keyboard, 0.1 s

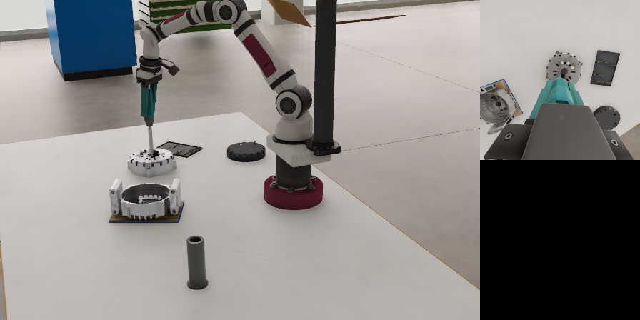R -301 598 1973, -13 99 8, 47 -1 88, 31. Camera 1561, -1 36 93, 100 2 0

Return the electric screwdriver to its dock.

> r3 x31
